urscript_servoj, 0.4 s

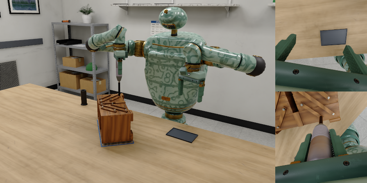R joints 106 45 -73 120 -125 135 73, 403 -179 317, 0 0 -100, -71 -70 -1, 35. L joints 100 53 -76 112 143 -130 87, 454 250 273, -1 0 -100, -34 -94 0, 100. Torso joints 283. Base. Camera 1439 567 626, -81 -49 -32, -52 85 2
servoj([1.8503, 0.7852, -1.2709, 2.0967, -2.1848, 2.3531, 1.2791]) # right
rq_move(174) # right
servoj([1.7540, 0.9335, -1.3304, 1.9591, 2.5000, -2.2687, 1.5158]) # left
rq_move(24) # left
set_torso([0.283])
set_base([0.000, 0.000, 0.0000])

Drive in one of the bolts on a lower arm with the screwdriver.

servoj([1.8589, 0.7926, -1.3113, 2.1026, -2.1569, 2.2997, 1.3086]) # right
rq_move(198) # right
servoj([1.7382, 0.9308, -1.3286, 1.9539, 2.4851, -2.2625, 1.5069]) # left
set_torso([0.287])
set_base([0.000, 0.000, 0.0001])
